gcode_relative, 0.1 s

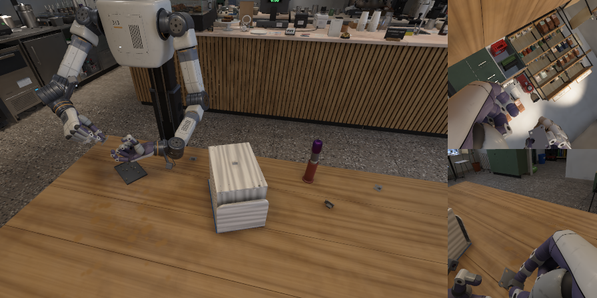R 574 83 258, -21 65 -73, 92 38 7, 0, tips 15 37 123, 16 57 125, 7 44 66, -10 41 59, -22 41 53. L 559 122 223, 35 -58 74, -28 68 67, 33, tips 15 -14 109, 15 -80 110, 7 -44 74, -10 -40 66, -21 -39 59. Base. Camera 1105 647 712, -77 -17 -62, -21 98 0

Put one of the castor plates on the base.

T1 G91 G1 X0.5 Y-10.4 Z6.3 A-1.1 B0.0 C-0.8 S0.3
T2 G91 G1 X-0.5 Y-0.3 Z8.8 A0.0 B0.0 C0.0 S33.4
